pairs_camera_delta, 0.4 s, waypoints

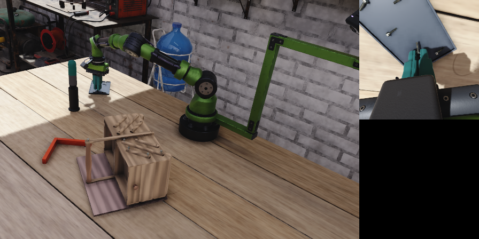R -396 -159 1584, -12 87 48, 95 25 -22, 6. Camera 708, 12 -87 -49

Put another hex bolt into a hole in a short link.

position x=+7 y=+2 z=-2 rotation rx=+2.1 ry=-15.0 rz=-8.3 grip=-6
